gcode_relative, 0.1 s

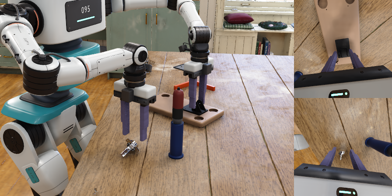R 404 -122 58, 0 0 -100, 99 -15 0, 58. L 486 216 58, 1 0 -100, 23 97 0, 50. Base. Camera 953 -1105 619, -43 83 -36, 89 46 1

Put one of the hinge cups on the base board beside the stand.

T1 G91 G1 X-1.1 Y0.6 Z-8.8
T2 G91 G1 X0.0 Y-0.1 Z7.2
